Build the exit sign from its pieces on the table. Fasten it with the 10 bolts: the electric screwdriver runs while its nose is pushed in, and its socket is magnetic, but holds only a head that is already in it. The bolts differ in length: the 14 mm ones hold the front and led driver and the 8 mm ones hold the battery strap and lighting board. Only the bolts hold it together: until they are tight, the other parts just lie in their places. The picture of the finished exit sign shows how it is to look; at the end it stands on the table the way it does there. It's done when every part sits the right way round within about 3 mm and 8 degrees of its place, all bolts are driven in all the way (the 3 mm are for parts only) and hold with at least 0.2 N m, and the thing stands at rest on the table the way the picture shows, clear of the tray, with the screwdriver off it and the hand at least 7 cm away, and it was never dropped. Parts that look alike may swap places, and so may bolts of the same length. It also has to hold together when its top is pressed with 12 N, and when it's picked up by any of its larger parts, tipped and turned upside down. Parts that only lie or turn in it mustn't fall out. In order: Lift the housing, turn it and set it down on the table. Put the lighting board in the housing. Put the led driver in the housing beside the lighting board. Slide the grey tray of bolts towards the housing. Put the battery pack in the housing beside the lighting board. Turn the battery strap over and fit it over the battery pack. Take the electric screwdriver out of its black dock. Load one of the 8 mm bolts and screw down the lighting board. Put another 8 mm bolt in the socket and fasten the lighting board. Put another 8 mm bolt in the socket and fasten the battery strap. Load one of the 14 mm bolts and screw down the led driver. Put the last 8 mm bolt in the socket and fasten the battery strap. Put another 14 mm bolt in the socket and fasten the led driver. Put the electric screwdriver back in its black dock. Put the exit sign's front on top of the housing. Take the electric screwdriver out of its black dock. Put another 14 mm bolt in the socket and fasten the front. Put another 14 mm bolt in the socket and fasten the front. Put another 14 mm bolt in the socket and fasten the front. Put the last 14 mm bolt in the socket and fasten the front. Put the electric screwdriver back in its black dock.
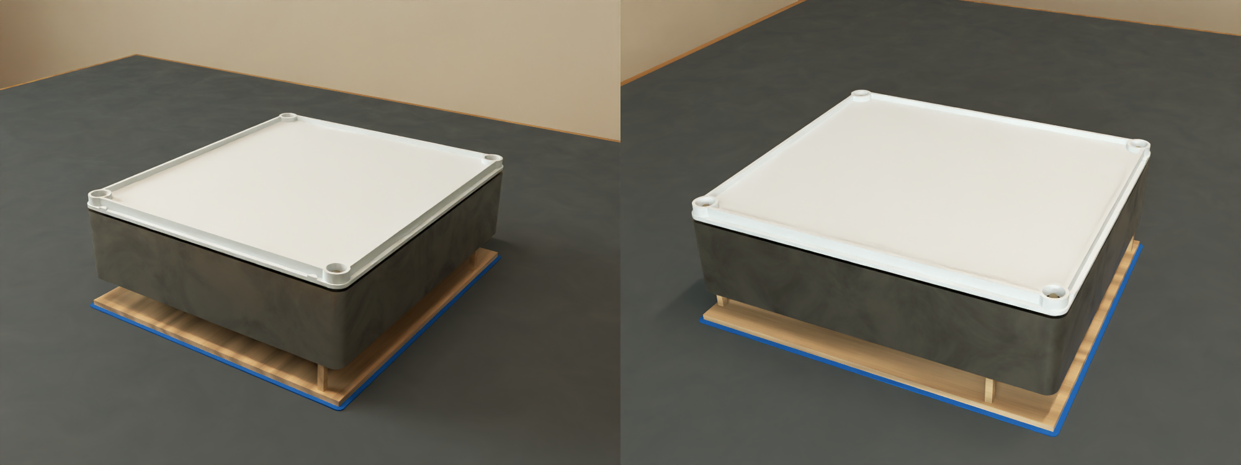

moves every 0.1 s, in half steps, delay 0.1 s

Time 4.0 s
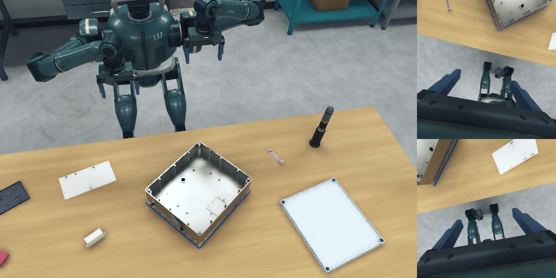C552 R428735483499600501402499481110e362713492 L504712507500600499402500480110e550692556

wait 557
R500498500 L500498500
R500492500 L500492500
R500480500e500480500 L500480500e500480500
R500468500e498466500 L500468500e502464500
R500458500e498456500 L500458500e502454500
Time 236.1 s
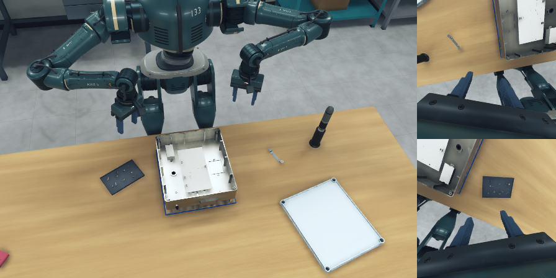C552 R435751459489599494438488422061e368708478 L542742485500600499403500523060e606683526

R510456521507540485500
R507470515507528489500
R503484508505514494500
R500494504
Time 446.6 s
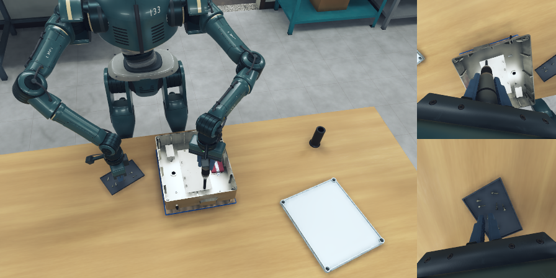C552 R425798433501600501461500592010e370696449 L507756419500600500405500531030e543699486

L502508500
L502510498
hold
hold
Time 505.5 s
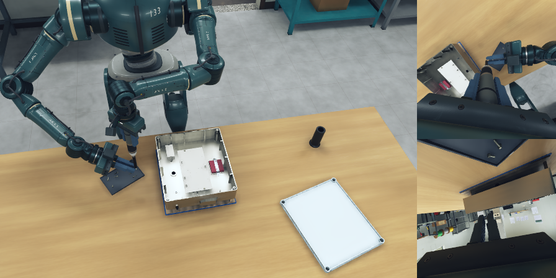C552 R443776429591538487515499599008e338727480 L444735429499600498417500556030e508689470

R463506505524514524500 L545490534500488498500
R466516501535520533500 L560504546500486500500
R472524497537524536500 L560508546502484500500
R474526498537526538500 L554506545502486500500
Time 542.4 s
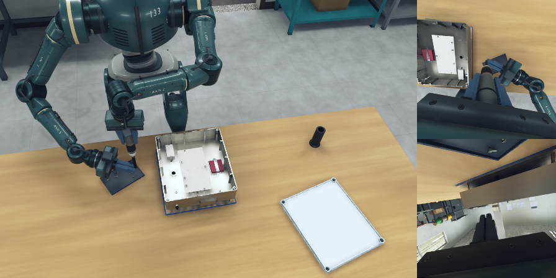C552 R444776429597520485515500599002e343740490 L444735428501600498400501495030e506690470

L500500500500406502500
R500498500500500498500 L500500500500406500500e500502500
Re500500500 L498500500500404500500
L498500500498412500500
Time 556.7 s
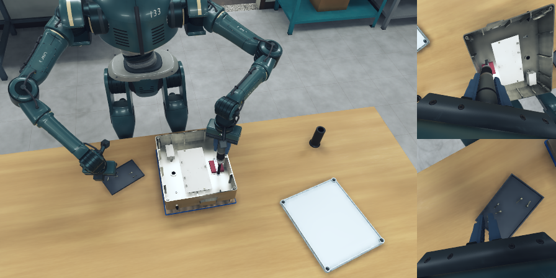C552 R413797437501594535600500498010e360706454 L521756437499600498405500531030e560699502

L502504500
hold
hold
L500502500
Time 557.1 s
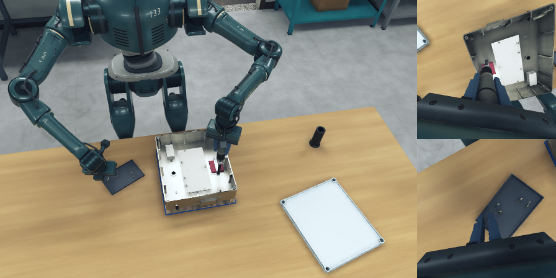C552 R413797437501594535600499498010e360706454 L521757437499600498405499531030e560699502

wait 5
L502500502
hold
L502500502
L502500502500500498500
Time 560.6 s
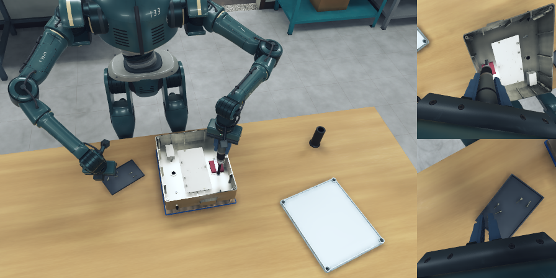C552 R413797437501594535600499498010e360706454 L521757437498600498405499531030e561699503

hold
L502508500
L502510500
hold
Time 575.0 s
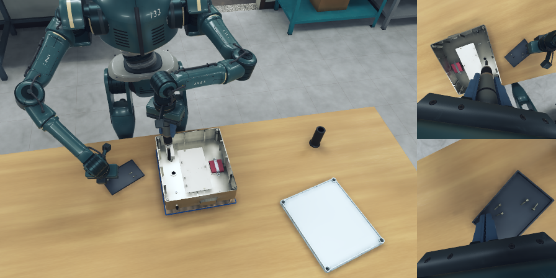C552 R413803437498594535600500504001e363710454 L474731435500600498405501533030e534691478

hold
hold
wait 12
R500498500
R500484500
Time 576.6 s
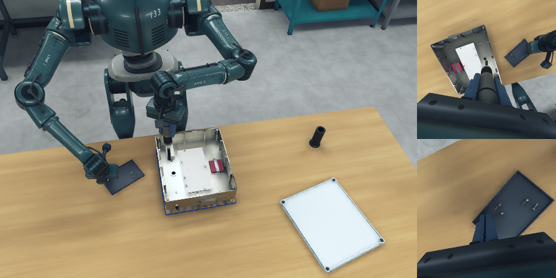C552 R413803437498594535600500504002e363710454 L474731435500600498405501533030e534691478

R502466500500498498500e488474497
R510454497495490486500
R522454496491480471500
R533462495484470454500
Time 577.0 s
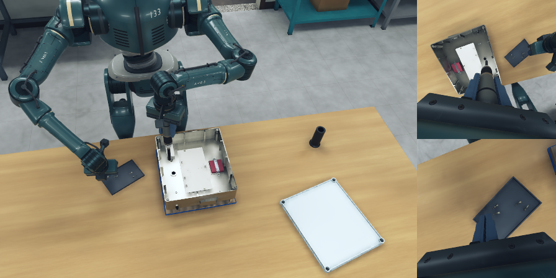C552 R414796437503594533599493509002e361706454 L474731435500600498405501533030e534691478

R543472492477460442500
R545476490472456437500
R545476490466456439500 L498498500
R545476488459458440500 L486498497500504500500
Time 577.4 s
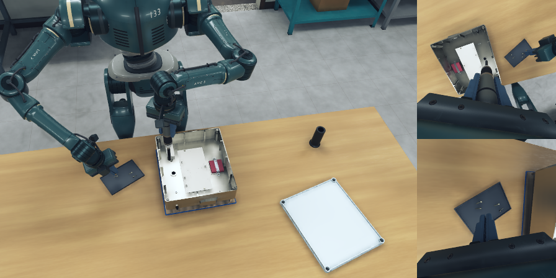C552 R423789435534592521582460541002e350705459 L474731435500600498405501533030e534691478

R545476488453460443500 L471498491500508500500
R545474488449464445500 L451496485500512498500
R543472488445466449500 L436494480500516500500
R541472488438470452500 L422494477500518500500
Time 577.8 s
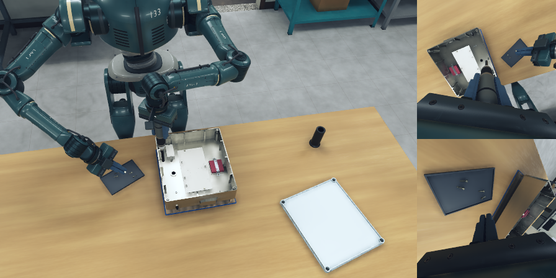C552 R431785433562578508551453572002e341710466 L468731433500600499407501537030e529691476

R541472488436474454500 L418496476498520500500
R537472489437478460500 L420498476498520500500
R531474491443482467500 L428500477498518500500e427486487
R523480494456488474500e506550539 L447510483500514500500
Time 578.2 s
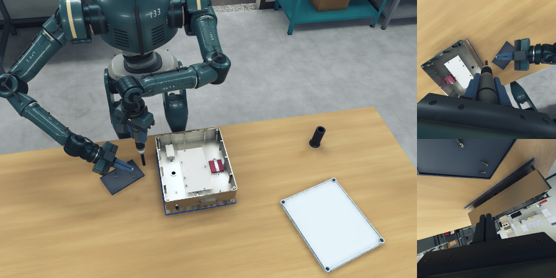C552 R440779430584554492523479595002e338721475 L451730428501600499414501550030e513689471

R514488497471492483500 L469518491
R508490499485496493500 L486512497500504502500
hold
hold
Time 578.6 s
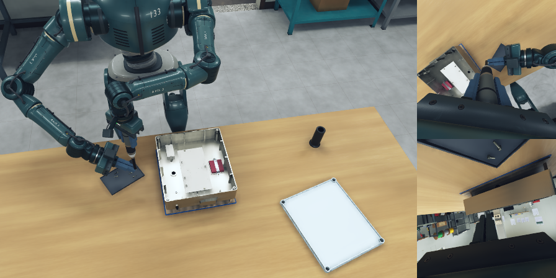C552 R443776429591540486515500599002e338728481 L443733426500600499417501556030e504688469

R500500500500500500500
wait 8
L500500502
L499500510
L499500514
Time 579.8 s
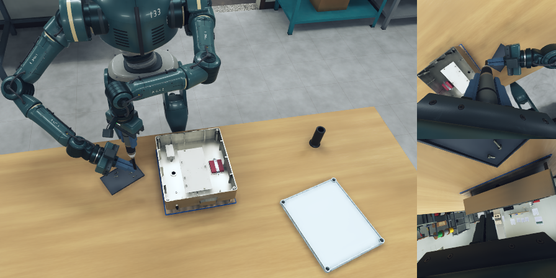C552 R443776429591540486515500599002e338729481 L443733426500600499417501556030e505688469

L499500514
L499502508
hold
hold
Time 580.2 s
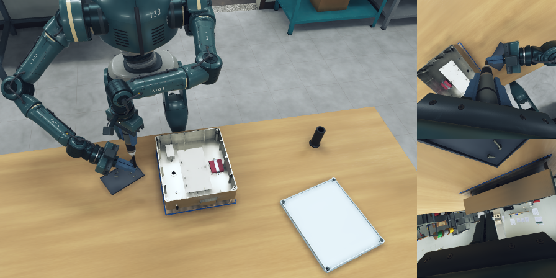C552 R443776429591540486515500599002e338729481 L443734428500600499417501556030e506689470

hold
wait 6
L500502502
L500506502
L500508502500474500500
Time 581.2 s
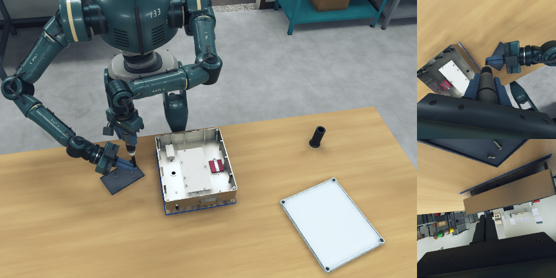C552 R443776429591540486515500599002e338729481 L443734428500600499417501556030e506689470

L500504502498438500500
L500502502498414500500
L500502500500406500500
L500500500500404500500
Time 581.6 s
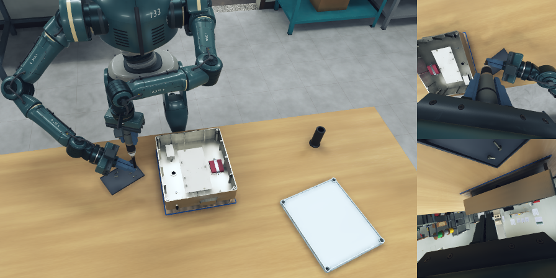C552 R443776429590540487515499599002e338729480 L443735429500600498402501522030e506690470

L498500502500404500500
R500498502500500498500 L498500502500404500500
L500500500500404500500
L500498500500406500500
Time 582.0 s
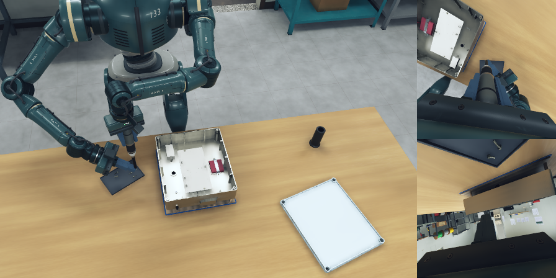C552 R443776429591540486515499599000e338729481 L443735429502600498411501454030e505692470

L500498500500406500500e498502500
L500498502500430500500
L500498502500466500500
hold
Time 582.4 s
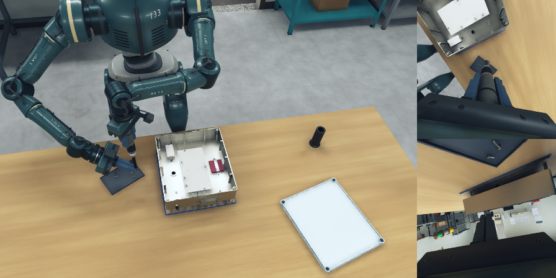C552 R443776429591540487515499599000e338729481 L444735429502600499458500409030e504694470

hold
hold
hold
hold
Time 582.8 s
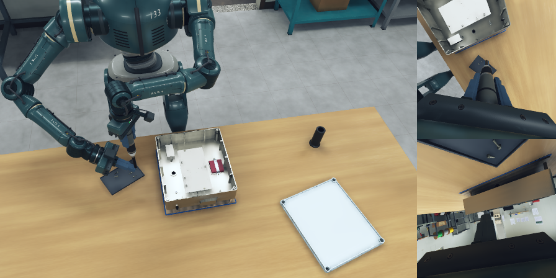C552 R443776429591540486515499599000e338729481 L444735429502600499459499409030e504694470

hold
hold
hold
hold
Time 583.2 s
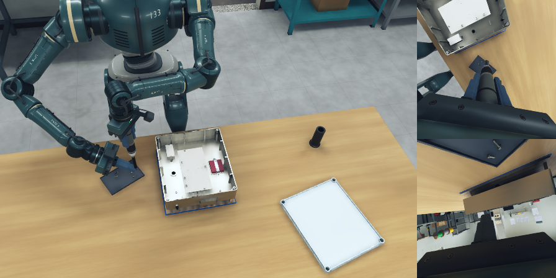C552 R443776429591540487515499599000e338729481 L444735429502600499459500409030e505694470

R500500498500500500514
R500500498500500500509
hold
hold
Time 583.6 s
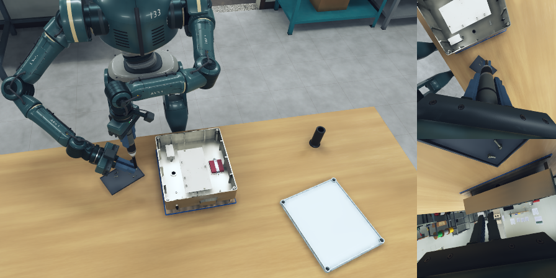C552 R443776429591540487515499599008e338729481 L444735429502600499459500409030e504694470

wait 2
R492498503 L502492502500502500500
R477490506 L505480507500508500500
R465480511489494507500 L514476519500522500500e526482500
R460470516472484519500e462450500 L528486543500544500500e554480505
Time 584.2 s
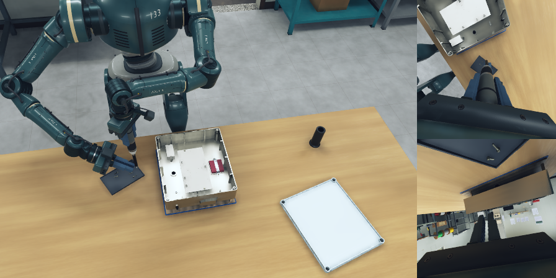C552 R440775430591540487515500599008e337728482 L444733430502600499455500411030e505693470

R460466524459472532500 L543500560500562500500
R463460527450464540500 L550504571502572500500
R465466531450460542500 L551510575502578500500e576506521
R463462527450456542500 L549506575502580500500e576482525
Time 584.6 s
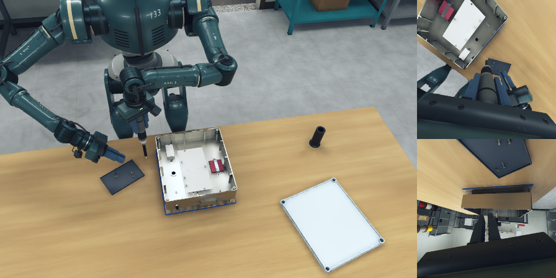C552 R432768435581557490490531594008e329715481 L453733443502600498420500440030e518692472

R463462529452452542500 L549506577502580500500
R465462531454448542500 L549506579502578500500
R465466533458446540500 L551514577502576500500
R463462531462442541500 L549514573502574500500e559506534
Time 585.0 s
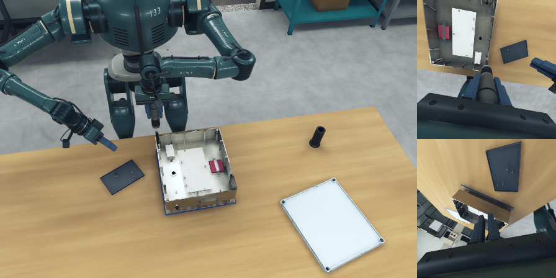C552 R425761440566575492452550572008e325704481 L462735457500600498401500487030e533691478

R463460531466440539500 L539524560502562500500
R461458530470436539500 L523538534500538498500
R461454529476434538500e507466485 L511546513500516500500
R463458529480432538500 L504552504
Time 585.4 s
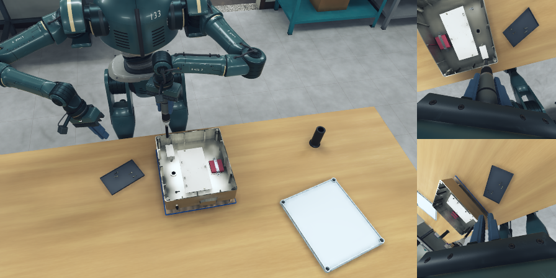C552 R416751447542591495412542523008e324700480 L470742469500600498405500530030e543694484

R465458529484432539500 L502546502
R465460531488430537500 L502538502
R465458529493430535500 L500522500
R465462529497432534500
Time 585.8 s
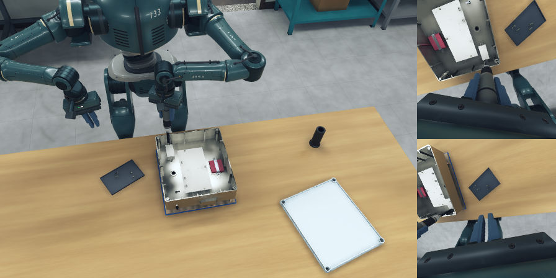C552 R409743452520598498404519479008e326694476 L470750469499600499405500531030e544698486

R472480523499444528500 L500500500
R485512515500464518500 L500498500
R493528509501482508500
R498520504
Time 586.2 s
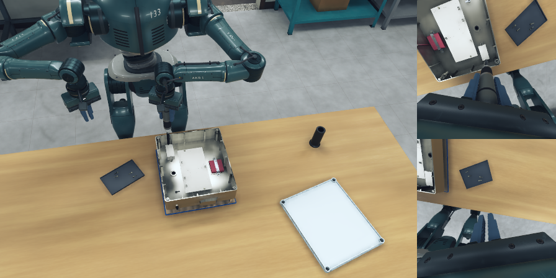C552 R403740456500600500418500442008e329692472 L470752469499600499405500531030e544699486

hold
hold
hold
hold
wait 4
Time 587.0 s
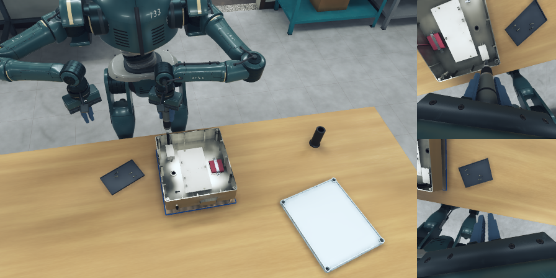C552 R403742457500600501419500441008e330693472 L470752469500600499405500531030e544699486

hold
hold
hold
hold
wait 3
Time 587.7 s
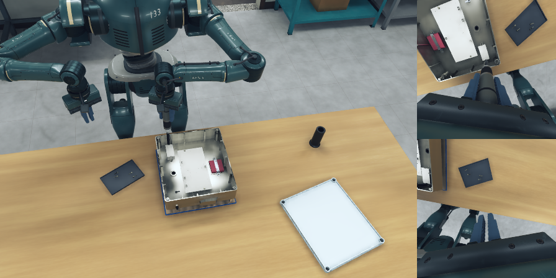C552 R403742457500600501419500441008e330693472 L470752469500600499405500531030e544699486

hold
hold
hold
hold
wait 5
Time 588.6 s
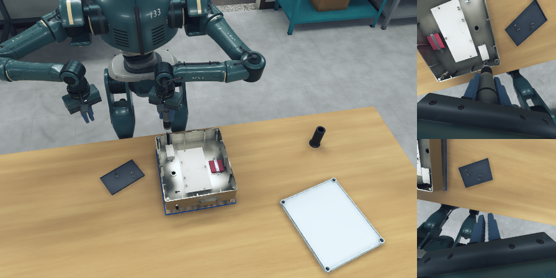C552 R403742457500600501419500441008e330693472 L470752469500600499405500531030e544699486

hold
hold
hold
hold
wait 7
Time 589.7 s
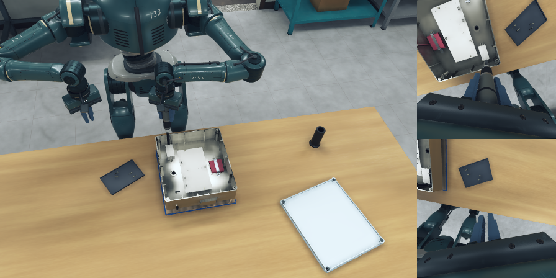C552 R403742457500600501419500441008e330693472 L470752469500600499405500531030e544699486

hold
hold
hold
hold
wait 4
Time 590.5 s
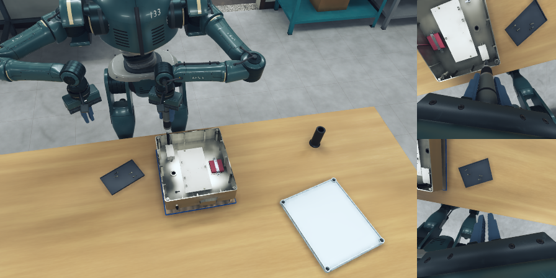C552 R403742457500600501419500441008e330693472 L470752469500600499405500531030e544699486

hold
L500502500
L500508500
L502508498
L502506498
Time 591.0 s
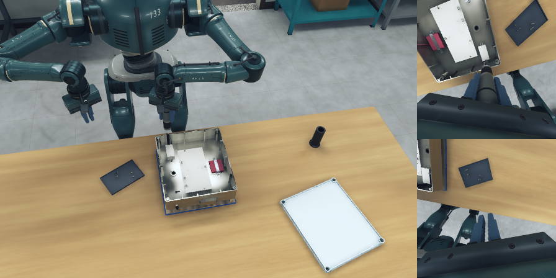C552 R403742457500600501419500441008e330693472 L470753469500600499405500531030e544700486

L502504500
L500504500
hold
L500500500
